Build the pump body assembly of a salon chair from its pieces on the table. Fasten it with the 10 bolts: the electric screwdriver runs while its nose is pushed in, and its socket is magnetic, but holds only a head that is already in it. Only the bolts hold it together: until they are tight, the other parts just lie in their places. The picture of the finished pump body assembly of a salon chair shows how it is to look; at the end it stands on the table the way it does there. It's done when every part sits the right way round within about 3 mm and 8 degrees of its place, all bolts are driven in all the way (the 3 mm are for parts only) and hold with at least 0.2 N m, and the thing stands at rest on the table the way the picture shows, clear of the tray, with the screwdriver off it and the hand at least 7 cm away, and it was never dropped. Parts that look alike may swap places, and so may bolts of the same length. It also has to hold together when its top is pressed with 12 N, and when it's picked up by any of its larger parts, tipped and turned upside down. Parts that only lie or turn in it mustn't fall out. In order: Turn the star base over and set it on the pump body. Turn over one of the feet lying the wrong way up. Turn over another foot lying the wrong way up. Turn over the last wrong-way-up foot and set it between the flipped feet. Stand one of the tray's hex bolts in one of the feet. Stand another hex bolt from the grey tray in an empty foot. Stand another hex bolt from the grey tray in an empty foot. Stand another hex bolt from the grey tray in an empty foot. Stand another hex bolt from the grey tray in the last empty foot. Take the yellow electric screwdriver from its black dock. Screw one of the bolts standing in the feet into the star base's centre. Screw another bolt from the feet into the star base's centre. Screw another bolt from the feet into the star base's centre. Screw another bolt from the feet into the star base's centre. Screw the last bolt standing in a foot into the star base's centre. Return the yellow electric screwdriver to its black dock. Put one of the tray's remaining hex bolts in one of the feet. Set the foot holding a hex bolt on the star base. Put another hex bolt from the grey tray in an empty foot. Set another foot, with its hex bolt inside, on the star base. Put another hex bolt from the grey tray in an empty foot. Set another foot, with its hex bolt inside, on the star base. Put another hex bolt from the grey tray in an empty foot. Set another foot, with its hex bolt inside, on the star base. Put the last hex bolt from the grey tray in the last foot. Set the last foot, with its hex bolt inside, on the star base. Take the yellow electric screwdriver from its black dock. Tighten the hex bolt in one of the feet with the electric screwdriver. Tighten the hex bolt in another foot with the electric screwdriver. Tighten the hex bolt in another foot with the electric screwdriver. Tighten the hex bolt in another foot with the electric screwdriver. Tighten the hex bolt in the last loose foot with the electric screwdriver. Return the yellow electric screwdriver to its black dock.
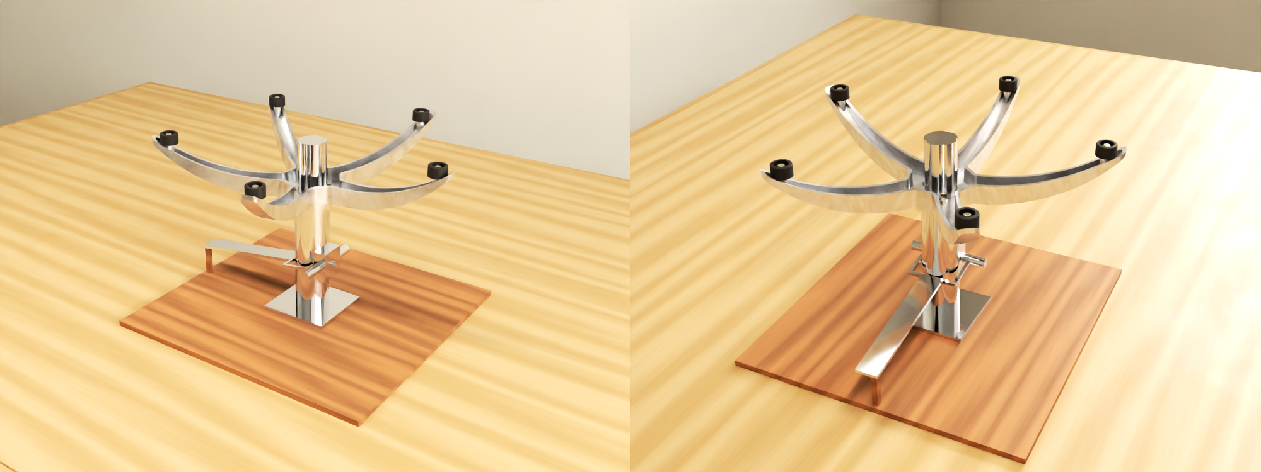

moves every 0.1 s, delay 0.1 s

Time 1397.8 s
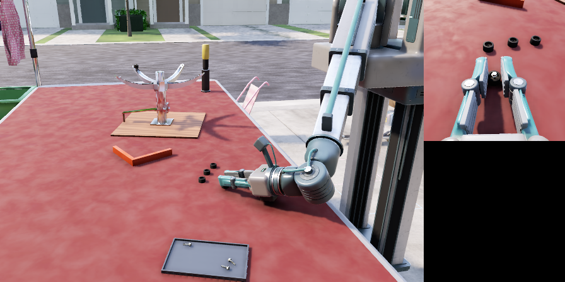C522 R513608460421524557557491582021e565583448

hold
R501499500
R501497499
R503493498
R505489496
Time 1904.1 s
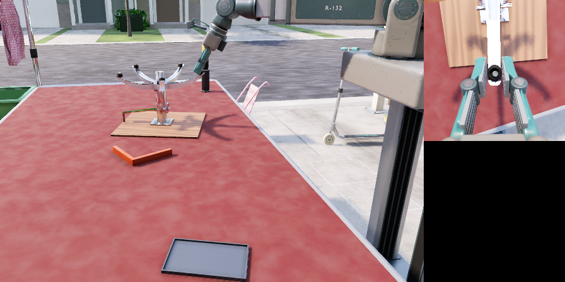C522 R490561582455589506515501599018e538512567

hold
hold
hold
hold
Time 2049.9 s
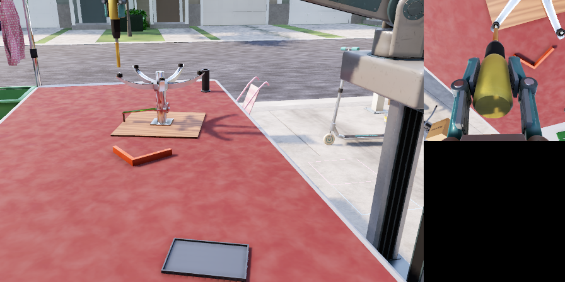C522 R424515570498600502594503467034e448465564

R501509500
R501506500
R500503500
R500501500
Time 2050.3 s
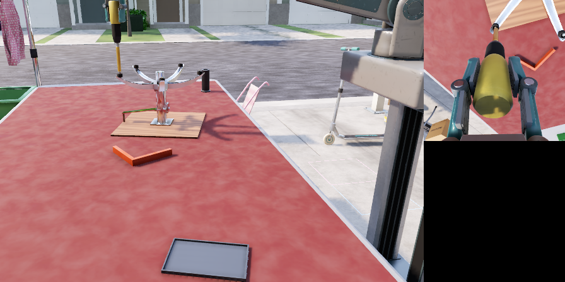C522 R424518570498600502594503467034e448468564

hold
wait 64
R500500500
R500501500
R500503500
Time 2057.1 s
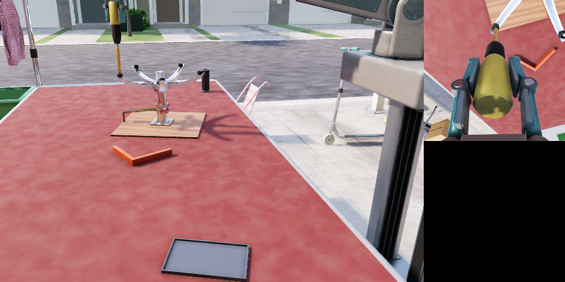C522 R424518570498600502594503467034e448468564

hold
R500502500500494500500
R500501500500482500500
R498501500500470499500
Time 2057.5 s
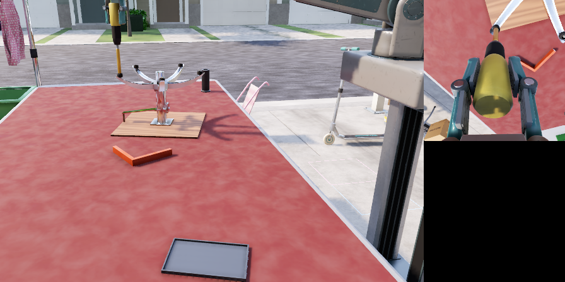C522 R424519571498600502596503473034e448469564

R497501500500462499500
R497501500500459499500
R498500498501458499500
R499500498501458500500
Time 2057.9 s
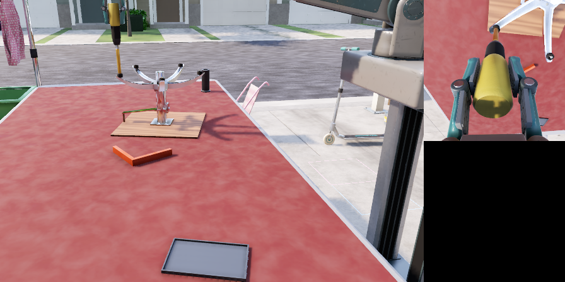C522 R423519571498600501600502509034e447469564

R500500498501458500500
R498500500500458499500
R499500500500459499500
R499500498501464499500
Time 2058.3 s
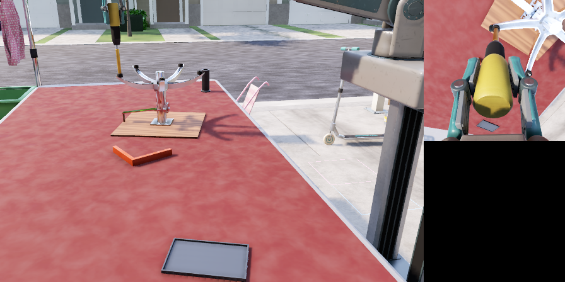C522 R422519570498600501582501558034e446469564

R500500498501476500500
hold
hold
hold
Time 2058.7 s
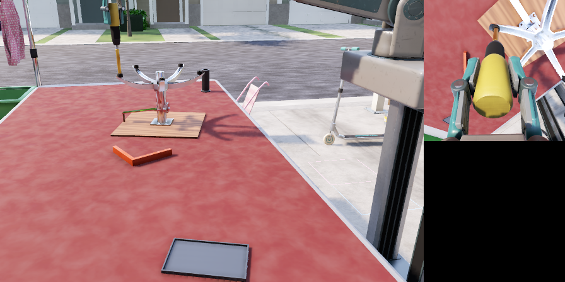C522 R422519570498600502568500573034e446469563

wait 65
R500501500
R500502500
R500503500
hold
hold
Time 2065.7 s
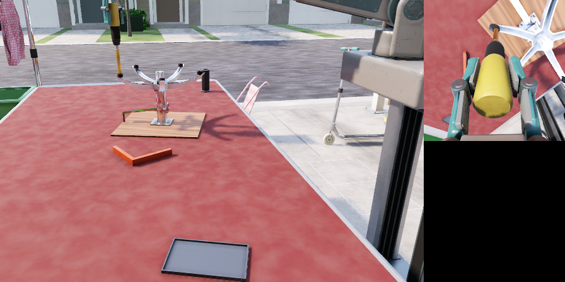C522 R422519570498600502568500573034e446469563

R500503500
hold
R500504500
hold
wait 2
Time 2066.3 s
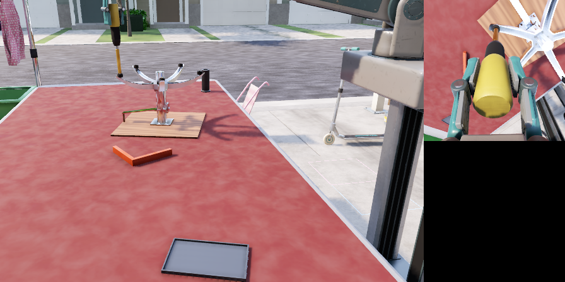C522 R422520570498600502568500573034e447470563

hold
hold
R499504501
hold
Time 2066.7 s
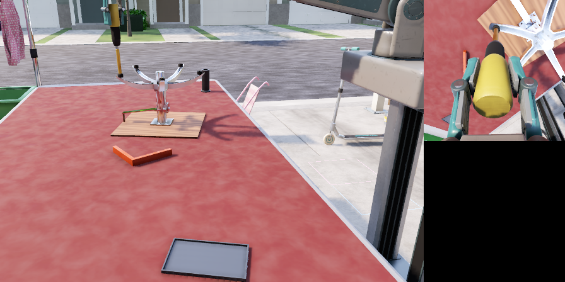C522 R422520570498600501568500573034e446470563

hold
hold
hold
hold
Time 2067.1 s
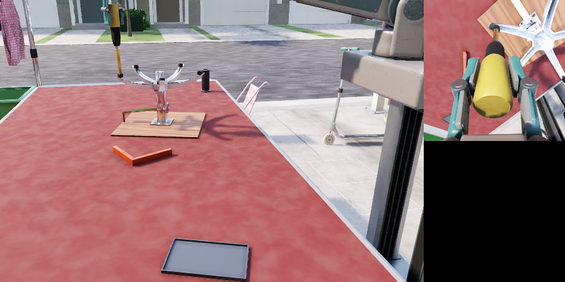C522 R422520570498600501568501573034e446470563

hold
hold
hold
hold
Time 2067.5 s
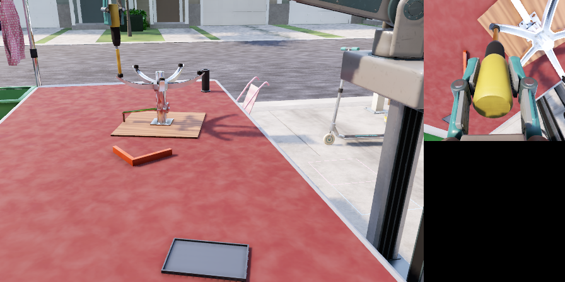C522 R422520570498600501568501573034e446470563

R500504501
hold
hold
hold
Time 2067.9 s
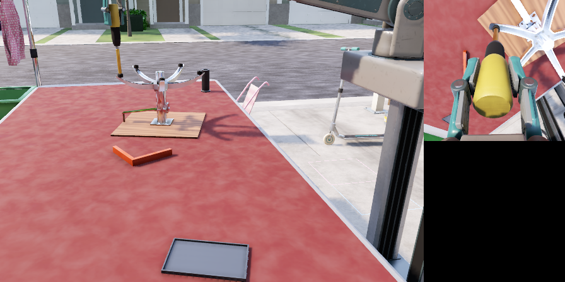C522 R423520570498600501568501573034e446470563

hold
hold
hold
hold
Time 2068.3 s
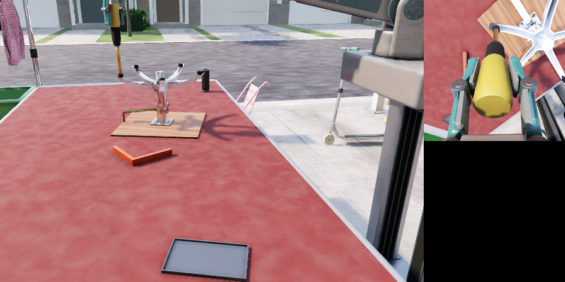C522 R423520570498600501568500573034e447470563

hold
hold
hold
hold
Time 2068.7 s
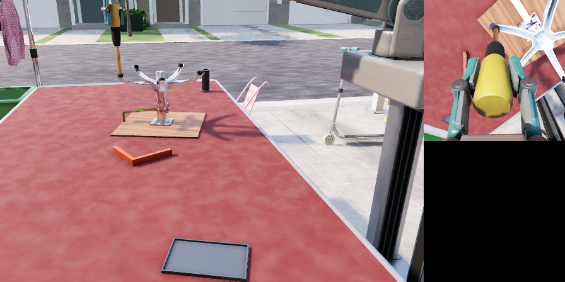C522 R423520570498600501568501573034e447470563

hold
hold
hold
hold
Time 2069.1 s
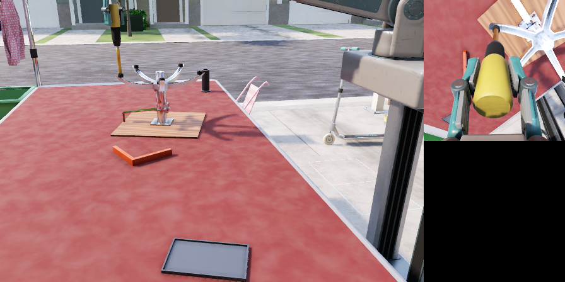C522 R423520570498600501568500573034e447470563

R499504500
hold
hold
hold
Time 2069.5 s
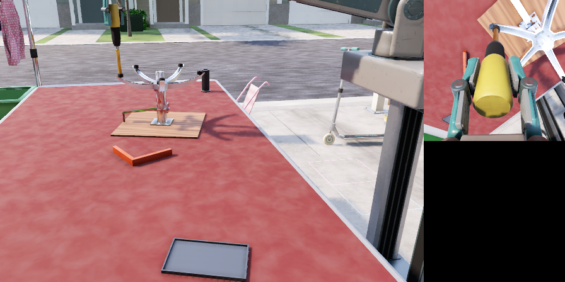C522 R422520570498600501568501573034e446470563

hold
hold
hold
hold
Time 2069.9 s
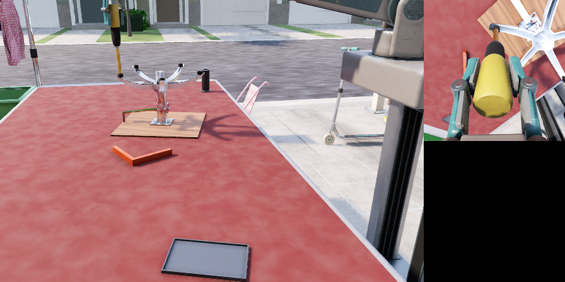C522 R422520570498600501568501573034e446470563

hold
hold
hold
hold
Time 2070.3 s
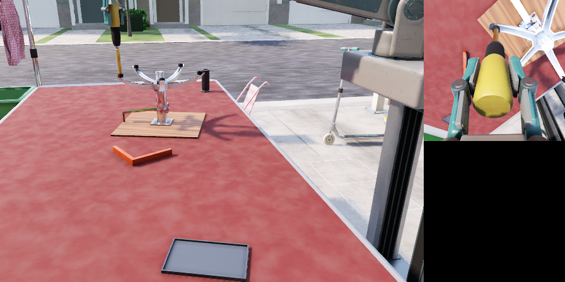C522 R422520570498600501568501573034e446470563

hold
hold
hold
hold
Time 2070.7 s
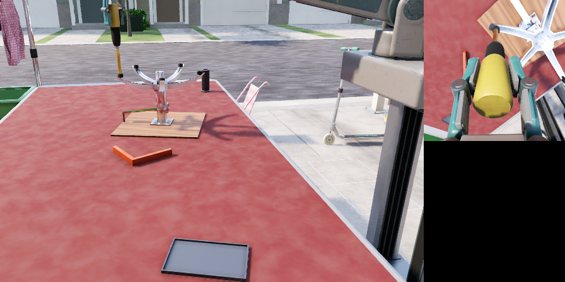C522 R422520570498600501568500573034e446470563

hold
hold
hold
hold
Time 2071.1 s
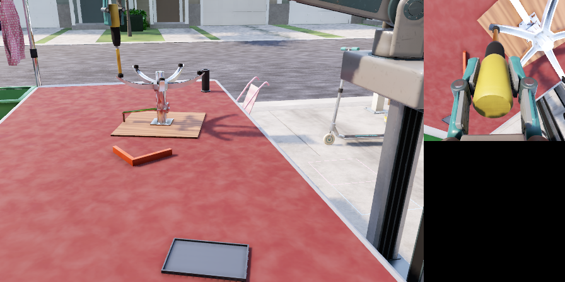C522 R422520570498600501568500573034e446470563

hold
hold
hold
hold
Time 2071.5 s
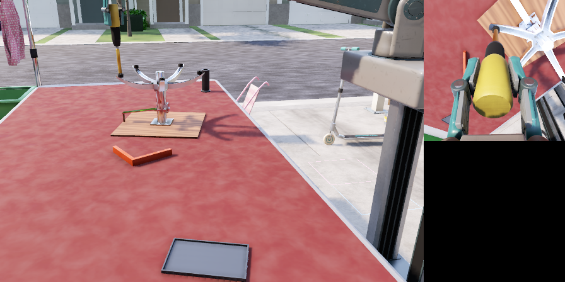C522 R422520570498600501568500573034e446470563

hold
hold
hold
hold
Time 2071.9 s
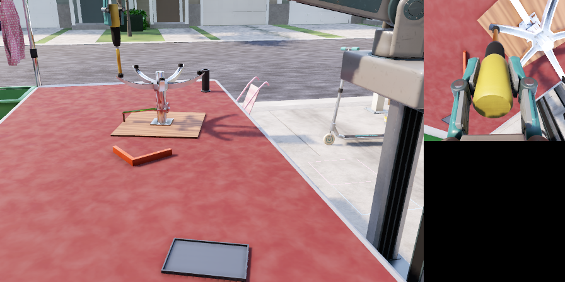C522 R422520570498600501568500573034e446470563

hold
hold
hold
hold
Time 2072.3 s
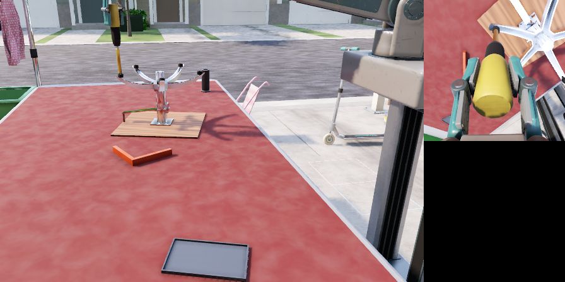C522 R422520570498600501568500573034e446470563

hold
hold
hold
hold
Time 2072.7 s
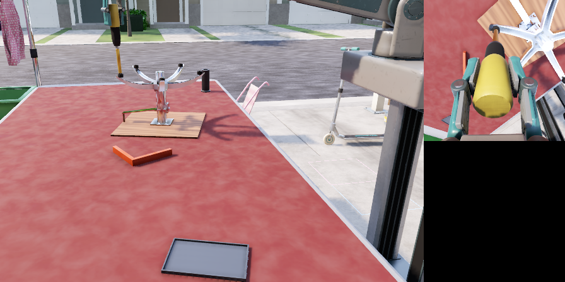C522 R422520570498600501568500573034e446470563

hold
hold
hold
hold
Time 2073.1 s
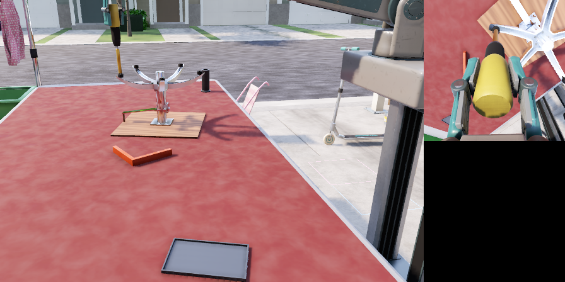C522 R422520570498600501568500573034e446470563

hold
hold
hold
hold
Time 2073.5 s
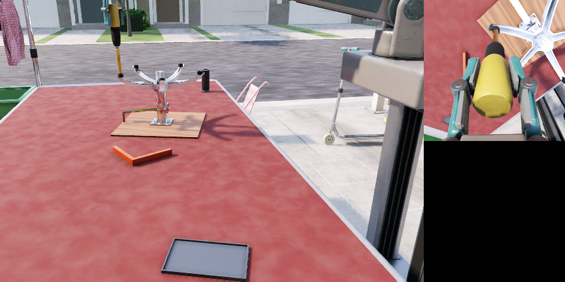C522 R422520570498600501568500573034e446470563

hold
hold
hold
hold
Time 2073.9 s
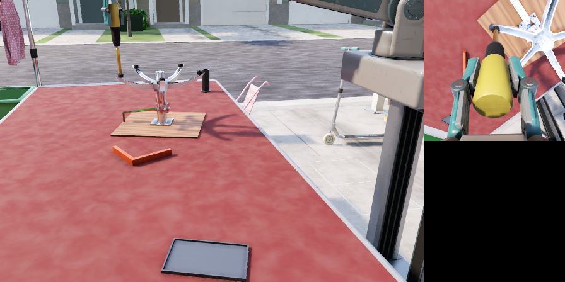C522 R422520570498600501568500573034e446470563

hold
hold
R500503500
R500501500
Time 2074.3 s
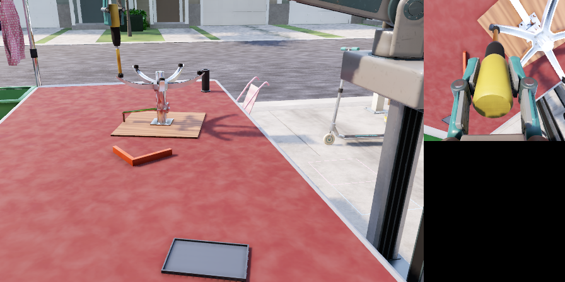C522 R422520570498600501568500573034e446470563

R500500500
hold
hold
hold
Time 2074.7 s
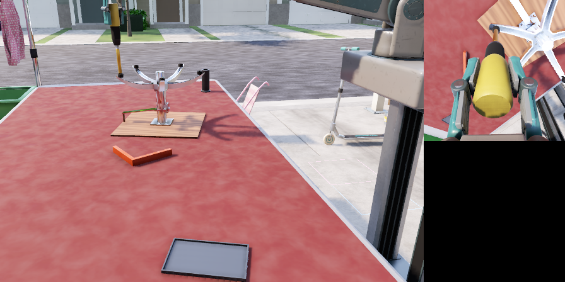C522 R422519570498600501568500573034e447469563

hold
hold
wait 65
R500502501500505500500
R500501501500515500500
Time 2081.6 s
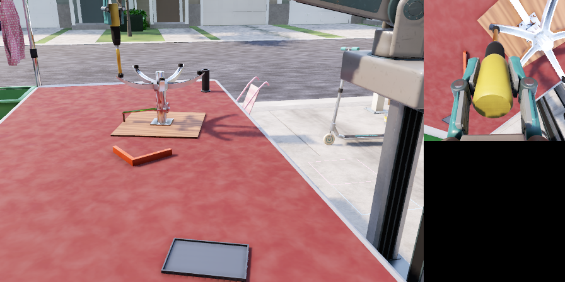C522 R422519570498600501568500573034e447469563

R500501502500525500500
R500500503499531500500
R501501503499534500500
R502501503499535501500
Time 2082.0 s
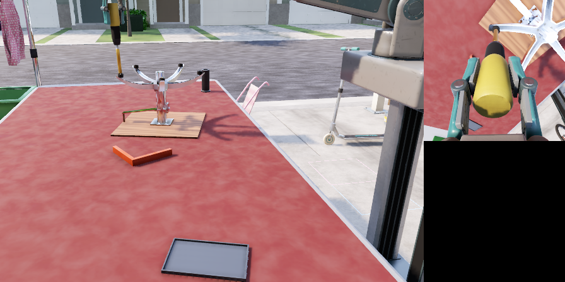C522 R423519570498600502582501558034e447469564

R502501502500536501500
R502500502500536501500
R500500502500535500500
R499500502500535500500
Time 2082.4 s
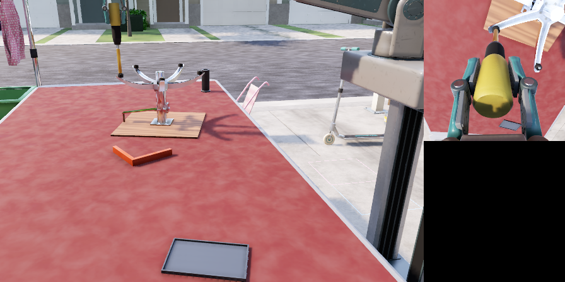C522 R423519571498600501598502518034e447469565

R499500502500535500500
R502500501500535501500
R502500500500530501500
R503500500500520501500
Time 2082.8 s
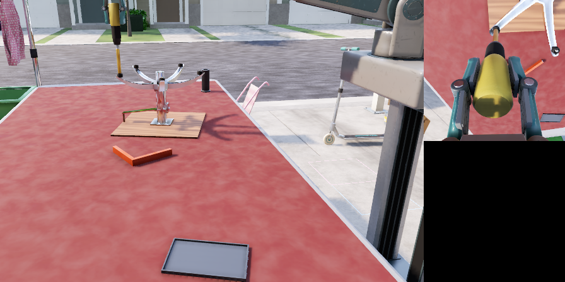C522 R423519572498600502598502480034e448469565

hold
hold
R500499500
hold
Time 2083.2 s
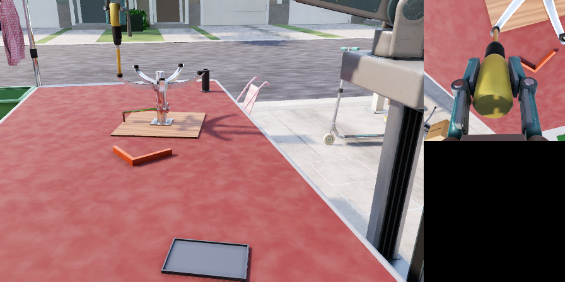C522 R424520571498600502594503467034e448469565

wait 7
R500499501499500500500
hold
hold
hold
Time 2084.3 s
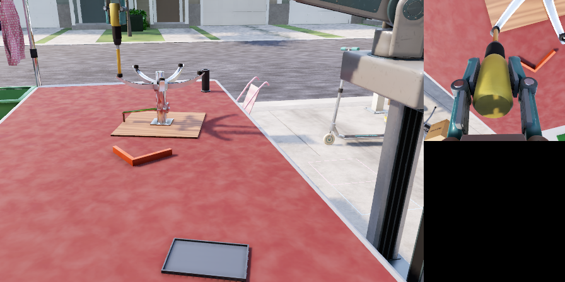C522 R424520572498600502595502467034e448469565

hold
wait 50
R500500500
R500502499
R500503499
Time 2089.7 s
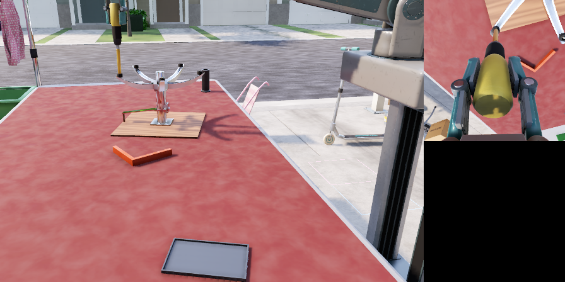C522 R424520572498600501595502467034e448469565

R500505499
hold
hold
hold
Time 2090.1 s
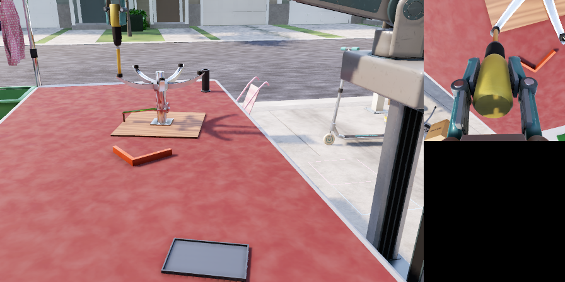C522 R424520572498600502595502467034e448470565

hold
hold
hold
R500504500
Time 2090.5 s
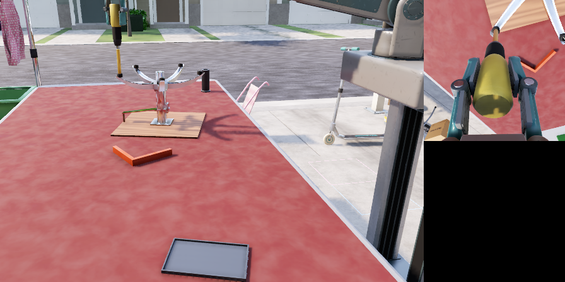C522 R424520572498600502595502468034e448470565

hold
hold
hold
hold
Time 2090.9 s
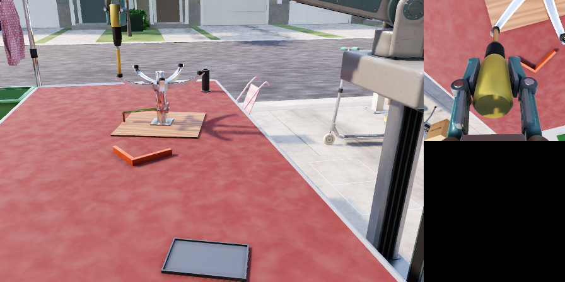C522 R424520572498600501595502468034e448470565

hold
R499504500
hold
hold
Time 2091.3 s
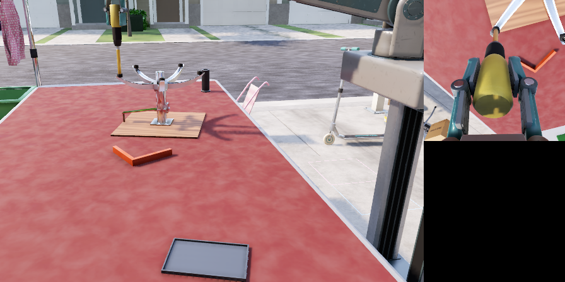C522 R424520572498600501595502468034e448470565

hold
hold
R500504499
hold
